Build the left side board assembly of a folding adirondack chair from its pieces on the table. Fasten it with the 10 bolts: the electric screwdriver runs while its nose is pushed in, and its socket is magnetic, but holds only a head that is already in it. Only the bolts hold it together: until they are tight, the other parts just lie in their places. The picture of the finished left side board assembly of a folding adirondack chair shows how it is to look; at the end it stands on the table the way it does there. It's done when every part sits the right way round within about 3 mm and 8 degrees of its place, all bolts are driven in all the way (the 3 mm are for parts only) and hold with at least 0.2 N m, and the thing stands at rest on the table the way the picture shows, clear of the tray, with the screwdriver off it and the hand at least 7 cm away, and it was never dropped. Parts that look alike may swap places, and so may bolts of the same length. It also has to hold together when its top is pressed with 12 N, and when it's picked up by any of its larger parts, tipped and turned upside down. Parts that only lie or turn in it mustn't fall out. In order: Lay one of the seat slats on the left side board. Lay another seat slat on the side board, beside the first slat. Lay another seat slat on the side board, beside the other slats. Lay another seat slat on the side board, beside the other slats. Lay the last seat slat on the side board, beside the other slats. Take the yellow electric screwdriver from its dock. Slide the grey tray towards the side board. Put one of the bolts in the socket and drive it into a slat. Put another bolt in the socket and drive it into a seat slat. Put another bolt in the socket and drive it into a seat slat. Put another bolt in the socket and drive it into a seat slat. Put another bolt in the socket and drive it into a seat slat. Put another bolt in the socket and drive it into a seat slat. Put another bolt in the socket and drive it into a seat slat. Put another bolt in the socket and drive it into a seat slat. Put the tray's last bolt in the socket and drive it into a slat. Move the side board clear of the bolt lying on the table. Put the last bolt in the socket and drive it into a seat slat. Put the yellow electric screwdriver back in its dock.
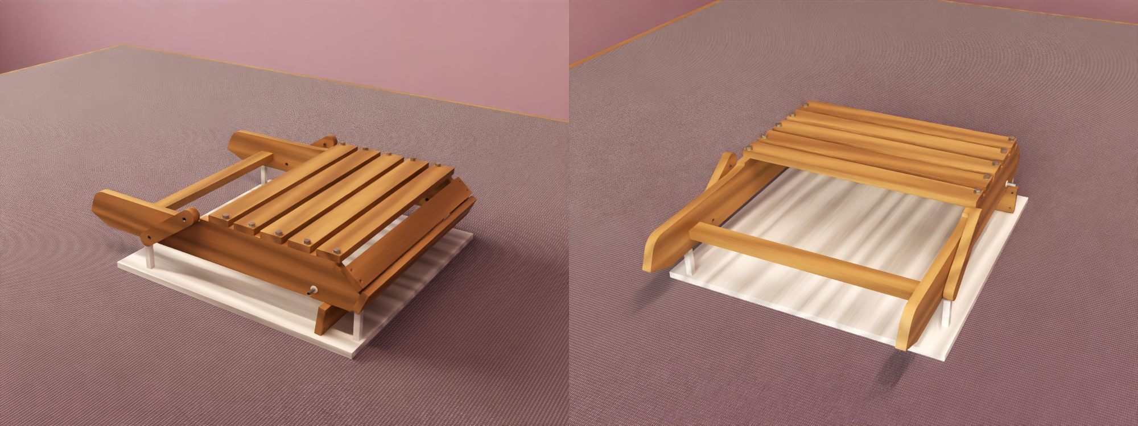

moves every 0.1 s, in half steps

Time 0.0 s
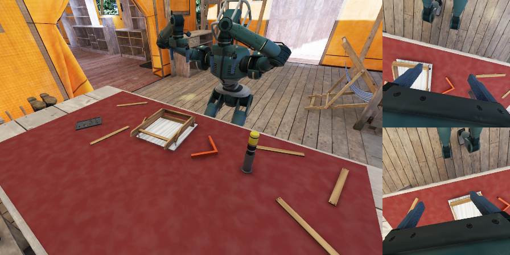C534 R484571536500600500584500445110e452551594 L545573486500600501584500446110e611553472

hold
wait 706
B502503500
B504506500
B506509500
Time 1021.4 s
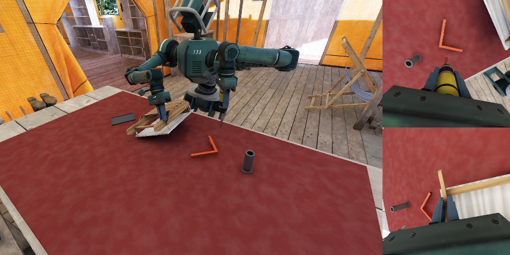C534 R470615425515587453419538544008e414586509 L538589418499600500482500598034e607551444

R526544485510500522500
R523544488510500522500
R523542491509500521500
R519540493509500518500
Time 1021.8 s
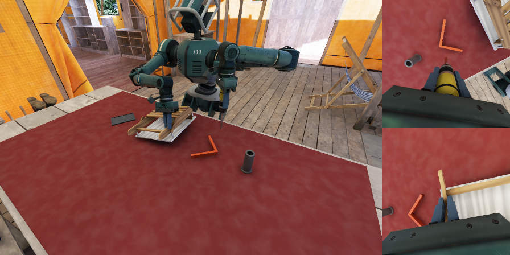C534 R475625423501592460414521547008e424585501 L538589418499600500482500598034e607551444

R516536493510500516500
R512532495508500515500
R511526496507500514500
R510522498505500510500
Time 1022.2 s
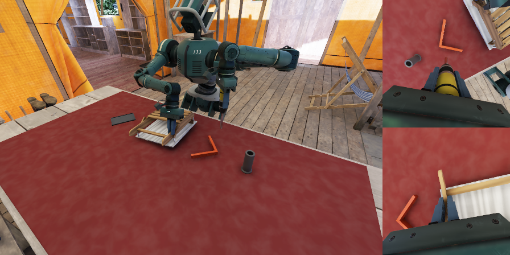C534 R478632421491594466412509548008e432584497 L538589418499600500482500598034e607551444

R507516501504500508500
R504512501503500505500
R503510500502500504500
R503508500502500504500
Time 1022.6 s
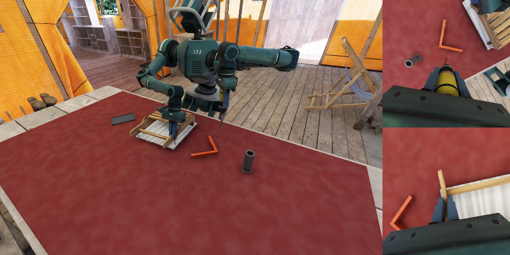C534 R479635421487594468412504548008e436585496 L538589418499600500482500598034e607551444

R502506501502500504500
R500506500
R500506500502500501500
R502506501500500503500
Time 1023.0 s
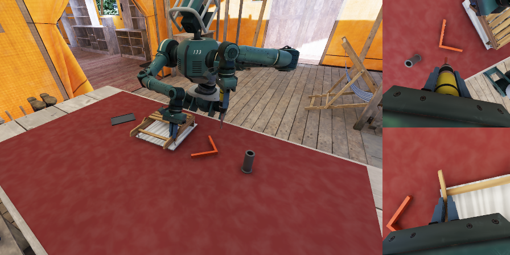C534 R479636421485594469412502548008e438585495 L538589418499600500482500598034e607551444

R503504503500500503500
R500504503502500501500
hold
hold
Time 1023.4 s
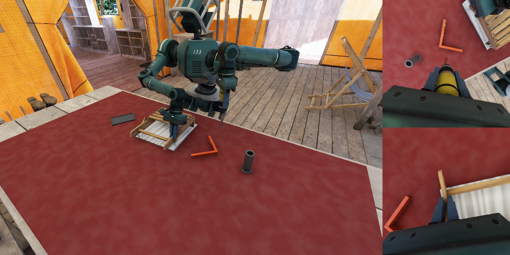C534 R479637421484594470412500548008e439585495 L538589418499600500482500598034e607551444

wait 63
R502500501
hold
hold
hold
R500504500499500502516
hold
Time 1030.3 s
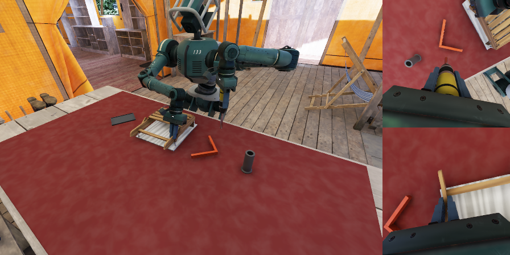C534 R479637421484594470412500548012e439585495 L538589418499600500482500598034e607551444

R500502500
hold
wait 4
R502498501
R502492501
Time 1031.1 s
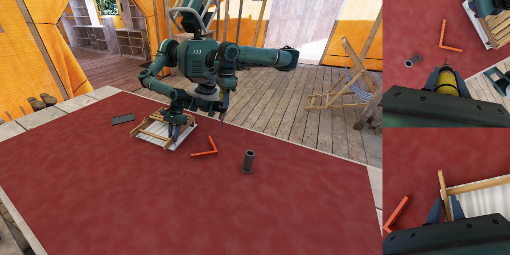C534 R479638421483594470412500548024e439585495 L538589418499600500482500598034e607551444

R503482505
R505472510
R504464514
R497460521503500500500
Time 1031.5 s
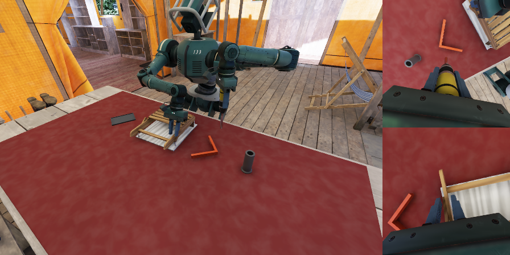C534 R480632423483594470412500548024e437583495 L538589418499600500482500598034e607551444

R488464532504498498486
R472472545507496498500
R456484557510496498500
R445494568512496495500
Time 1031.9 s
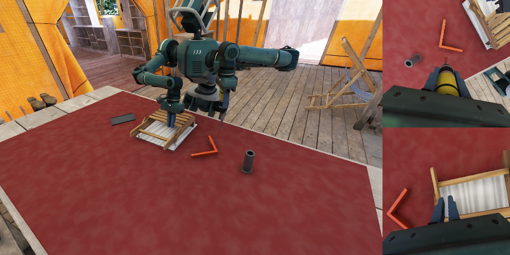C534 R475626432485595473411499546009e428581498 L538589418499600500482500598034e607551444

R435500576514494493500
R430502579515494495500
R429500581514494496500
R427500580514494496500
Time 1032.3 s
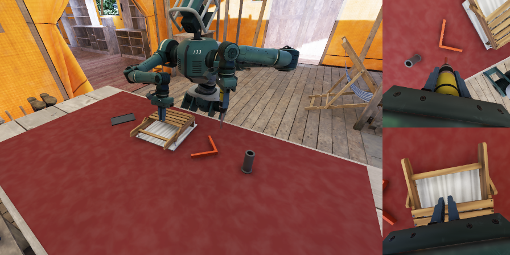C534 R461626448490598481409499542009e412583509 L538589418499600500482500598034e607551444

R425502578515494495500
R425502578516494493500
R425500576514494493500
R422498576514494493500
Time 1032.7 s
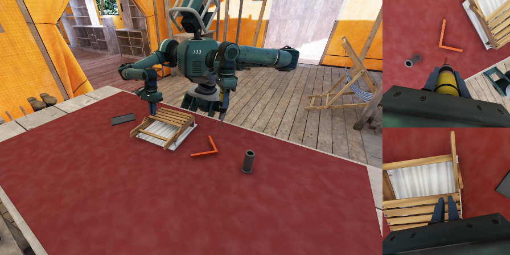C534 R446626464495599490407499538009e399583525 L538589418499600500482500598034e607551444

R427498574514494493500
R439498566512494495500
R453500552511496496500
R469500534507498498500
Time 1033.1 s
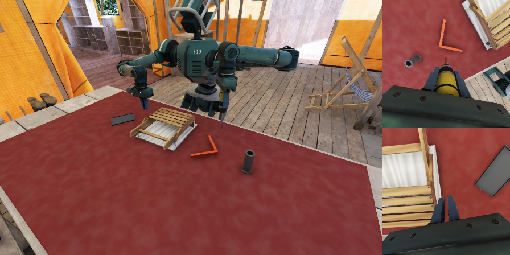C534 R433625478500600498406500534009e391582540 L538589418499600500482500598034e607551444

R482500519
hold
R499500502
hold
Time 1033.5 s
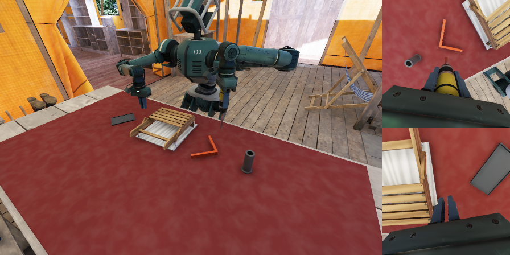C534 R431625480500600500406500534009e390582543 L538589418499600500482500598034e607551444

hold
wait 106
R503504497498502496500
R508510494496504492500
R513520490493510484500
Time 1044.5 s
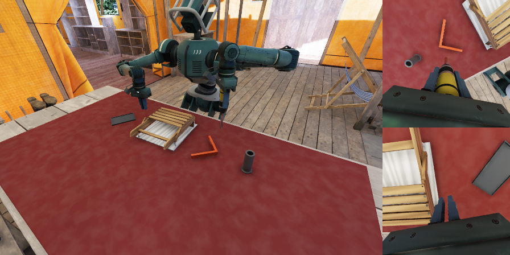C534 R432627479504600498407504536009e390583543 L538589418499600500482500598034e607551444

R520528486491514477500
R524534484489516475500
R527538484491514477500
R522536487493510481500
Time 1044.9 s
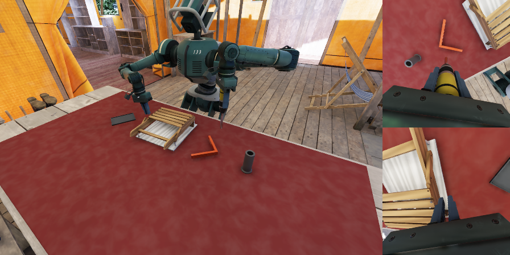C534 R437634476520597490413522544009e391589547 L538589418499600500482500598034e607551444

R515530492496508489500
R511522493498504496500
R511516493
R514512493
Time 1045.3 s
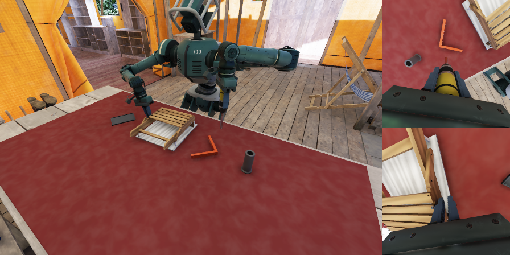C534 R440638474523597488415526546009e392592548 L538589418499600500482500598034e607551444

R518504491
R520500488
R529500485
R529500485
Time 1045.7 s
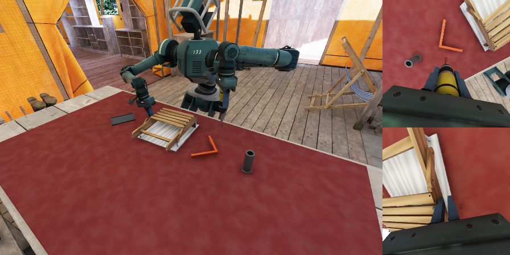C534 R444639472523597488415525546009e393593544 L538589418499600500482500598034e607551444

R530500486
R531502485
R531502485
R529502488
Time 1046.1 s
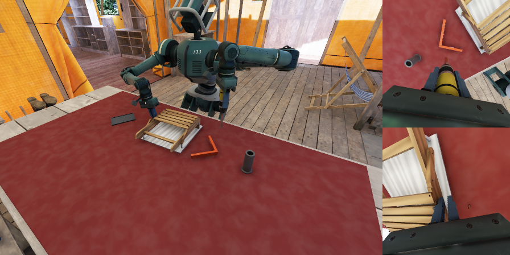C534 R449639469523597488415525546009e395594539 L538589418499600500482500598034e607551444

R525502489
R519502493
R512502495
R508502496
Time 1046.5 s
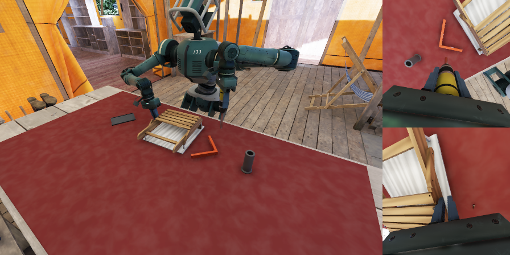C534 R451639468522597488415525546009e397595536 L538589418499600500482500598034e607551444

hold
hold
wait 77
R502500501
R496498505
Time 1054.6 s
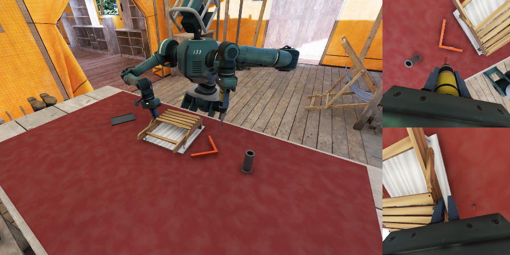C534 R451639468523597488415525546009e397595536 L538589418499600500482500598034e607551444

R490498518502502501500
R483498535505506507500
R479502556510512513500
R480506570513516522500
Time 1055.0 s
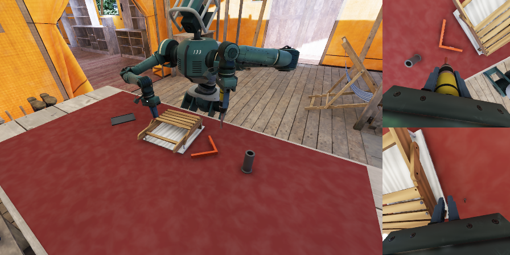C534 R448639476516598492417518552009e395594540 L538589418499600500482500598034e607551444

R483516575515518523500
R487524571515518523500
R491532550510512516500
R494530529505506510500
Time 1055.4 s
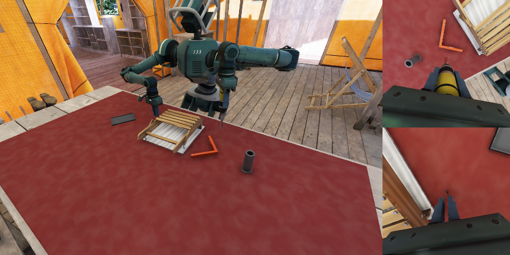C534 R446644489501600499421502562009e394594544 L538589418499600500482500598034e607551444

R498524512
R500518503502500501500
hold
hold
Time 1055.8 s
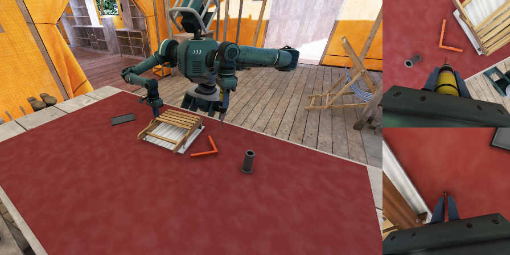C534 R446647490500600500421500562009e394596545 L538589418499600500482500598034e607551444

R500500500
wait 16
R500504500500502500500
R500508500
R500512500500502500500
R500516500500504500500
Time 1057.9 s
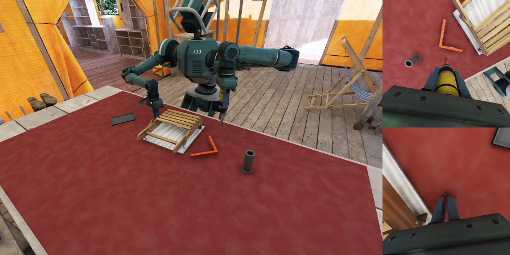C534 R446649490500600500422500563009e394596545 L538589418499600500482500598034e607551444

R500516500
R500512500
R500508500
R501506498
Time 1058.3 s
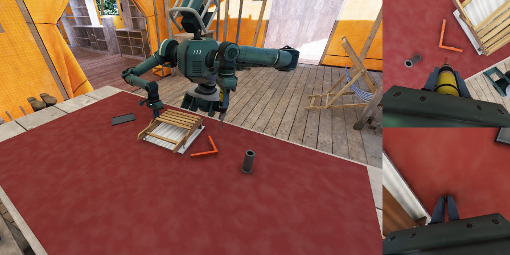C534 R446651490500600500423500564009e395597546 L538589418499600500482500598034e607551444

hold
hold
hold
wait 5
R500502500500500500497
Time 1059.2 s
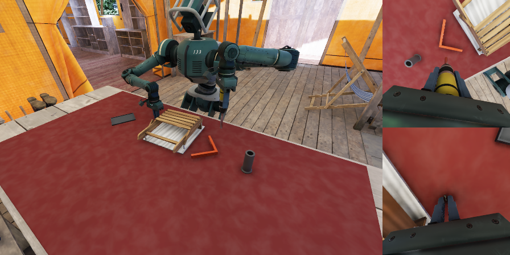C534 R446652490500600500423500564010e395597545 L538589418499600500482500598034e607551444

R500500500
R500500500500500500497
hold
hold
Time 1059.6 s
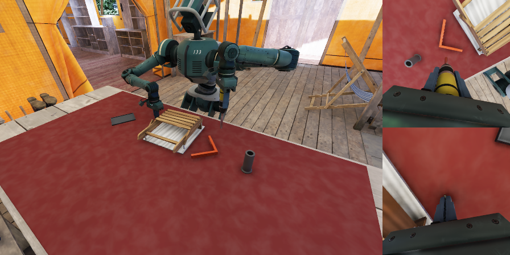C534 R446652489500600500423500564002e395597545 L538589418499600500482500598034e607551444

hold
hold
R500500500500500500505
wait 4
R500498500
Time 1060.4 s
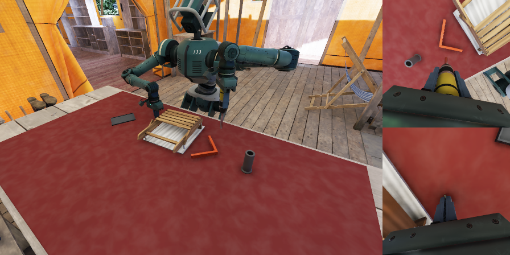C534 R446652489500600500423500564002e395597545 L538589418499600500482500598034e607551444

R500494500
R500486500
R500474500
R500466500
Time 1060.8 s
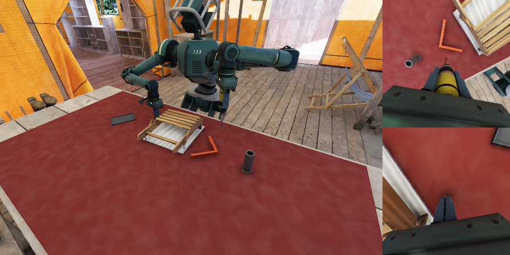C534 R446648489500600500423500564002e394596545 L538589418499600500482500598034e607551444

R500464500
R500466500
R500478500
R500488500
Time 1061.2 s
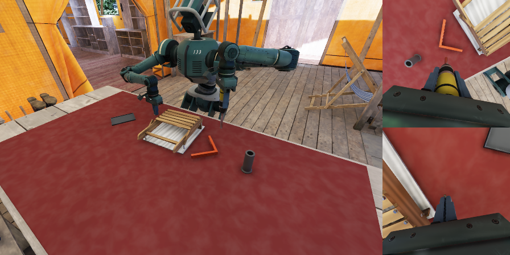C534 R446642489500600500423500564002e394594544 L538589418499600500482500598034e607551444

hold
R500498500
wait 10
R500500500498498499500 L499498502
R498498499497492495500 L490498505
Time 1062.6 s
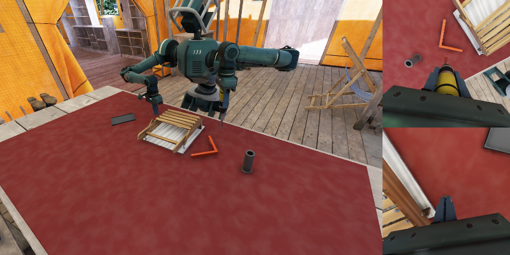C534 R446641489500600500423500564002e394594544 L538589418499600500482500598034e607551444

R497496497493486489500 L480496512
R494494495486474483500 L459496523
R491492492477462475500 L440494536
R489486488468450470500 L424494546
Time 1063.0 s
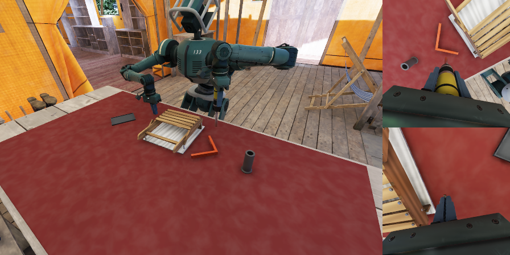C534 R445640488513599491414515548002e391593552 L530589422499600500482500598034e602547441

R488484487460444466500 L415492551e438454474
R488482487453442468500 L411496553
R485482487450446473500 L412496551
R485480487444448476500 L410496550
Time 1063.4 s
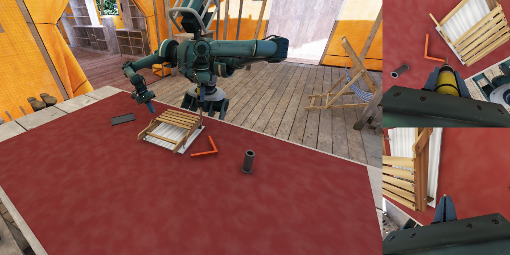C534 R442637486541587472410543502002e389591570 L512588433499600500482500598034e587538436

R483478486440450478500 L410492547e414458484
R482476487436454480500 L409492551
R482476487435458481500 L411492553
R481478489431462486500 L412494554
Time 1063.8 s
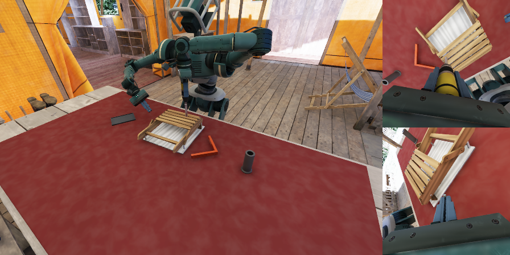C534 R438632483564563456424545454002e391591581 L494587444499600500482500598034e568530433

R481476489427466487500 L413496552e407472508
R482476490427472487500 L412494551
R487476491430478490500 L411494553
R493480489440484494500 L409494551500500503500
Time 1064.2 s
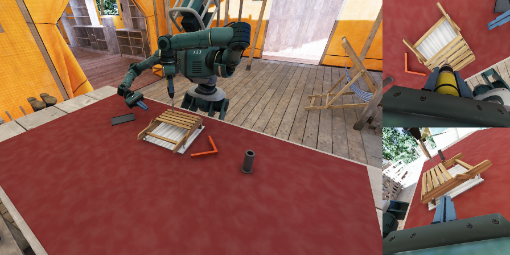C534 R434627481578532446439518423002e395599585 L475586456499600500482500598034e548526436

R503486487454490495500 L409494551
R512492486471494497500 L410494550e406490533
R514496486486498498500 L412494551
R513498490 L416494549
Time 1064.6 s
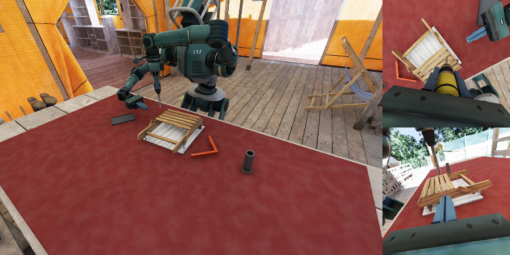C534 R436625478581517444443500418002e398605583 L457586466499600501482499598034e528524442

R511500493 L422496549
L430498543
L440502536
L459508523
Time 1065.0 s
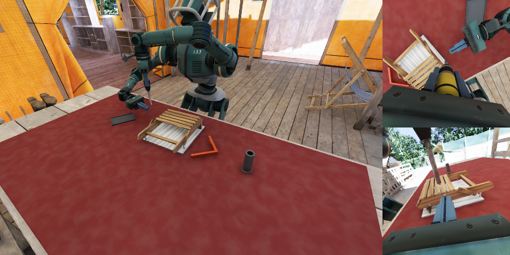C534 R437625478581516444443500418002e398606582 L442586476499600501482499598034e513526451

L478512513
L490510505
hold
L500500500
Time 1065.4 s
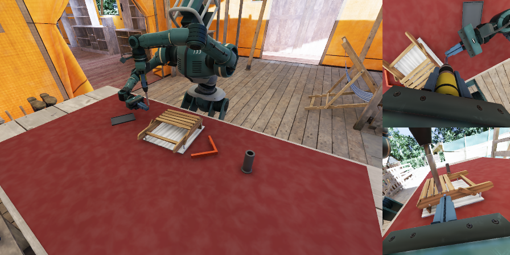C534 R437625478581517444443500418002e398606582 L439588478498600501482499598034e510528453

hold
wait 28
L498498499
L494500498500504500500
L491502498498506499500
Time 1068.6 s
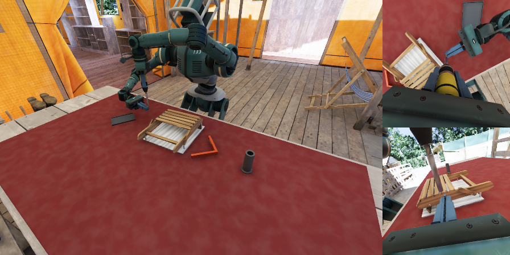C534 R437625478581517444443500418002e398606582 L438588478498600501483499598034e510528453

L488504498498508499500
L490504499499508502500
R500498500 L493504499
L498502499
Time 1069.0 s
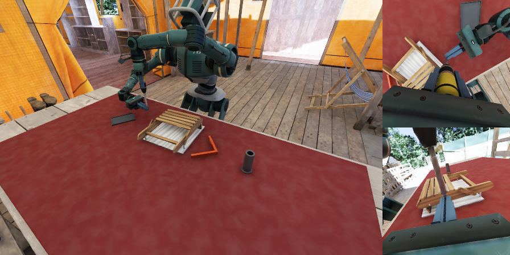C534 R437625478581517444443500418002e398606582 L436589477498600500487500599034e508529453

L500502500
L500502500
L500502500
L500502500
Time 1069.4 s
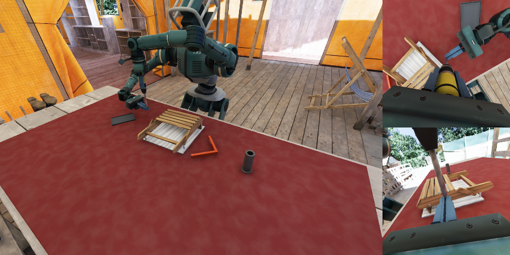C534 R437625478581517444443500418002e398606582 L436590477498600500487500599034e508529453

L498500499
L500500497500496500500
L501500498500490500500
L503500500500486500500
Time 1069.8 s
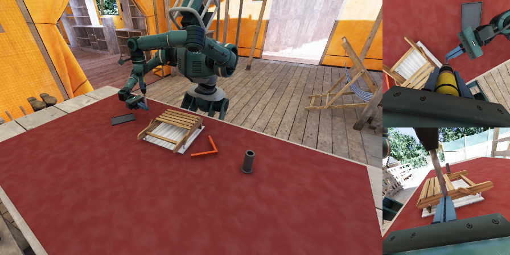C534 R437625478581517444443500418002e398606582 L436590477498600500484500599034e508529453

L503500503498484499500
L502500504498482499500
L499500504500482500500
L499500502500484500500
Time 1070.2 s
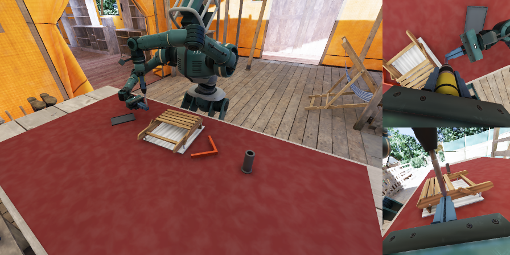C534 R437625478581517444443500418002e398606582 L436590478498600499472500596034e508528454

L497500500500484500500
L498498499500498500500
L500498500502530501500
L501500498502536501500
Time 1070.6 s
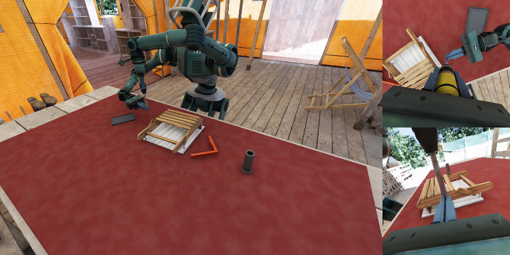C534 R437625478581517444443500418002e398606582 L436590477499600500474500597034e508529454

L501500498500506500500
L500498500500482500500
L500496500500488500500
L500496500500500500500
